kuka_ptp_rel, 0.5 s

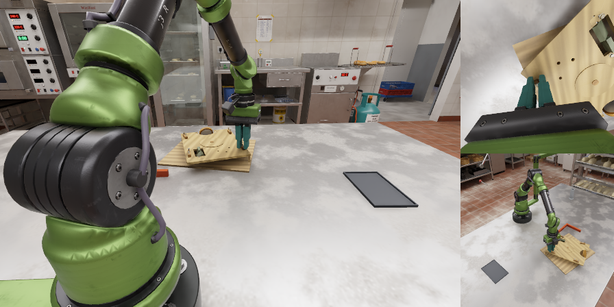R joints 17 38 -7 90 -11 61 -22, 440 -179 57, 0 -1 -100, 35 94 0, 11. Camera -174 -122 314, 90 -2 -43, -3 -100 -1

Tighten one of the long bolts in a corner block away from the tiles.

PTP_REL {A1 7.29, A2 0.42, A3 9.51, A4 -1.16, A5 -7.50, A6 0.97, A7 -36.69}
